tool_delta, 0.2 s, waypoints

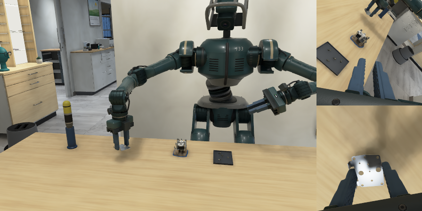R -168 470 1021, 0 100 0, 64 0 76, 44. L 376 330 1033, -92 38 10, -10 -47 88, 15. Base. Camera 530, -1 28 96, 100 3 0

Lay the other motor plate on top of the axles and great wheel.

R489510491500500465490 L500500500501500499500 B500501500
